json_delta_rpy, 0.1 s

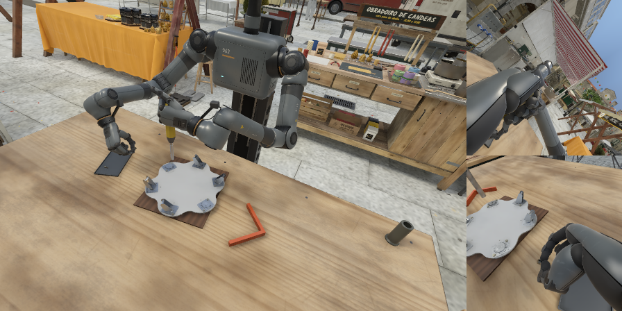R 541 -247 72, -47 45 -76, 85 47 -24, 0, tips 18 40 107, 24 53 109, 6 44 69, -13 42 61. L 509 -82 347, -57 -81 12, -82 56 -11, 0, tips 69 -94 79, 24 -35 67, 6 -34 66, -12 -31 62. Camera 1036 404 690, -72 -30 -63, -46 88 11

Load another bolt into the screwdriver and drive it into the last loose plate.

{"right": {"position": {"x": -4.7, "y": 12.8, "z": 2.4}, "rotation": {"roll": 3.1, "pitch": 3.8, "yaw": -4.5}}, "left": {"position": {"x": -16.6, "y": -6.1, "z": 5.1}, "rotation": {"roll": -0.3, "pitch": 0.3, "yaw": -2.0}}}
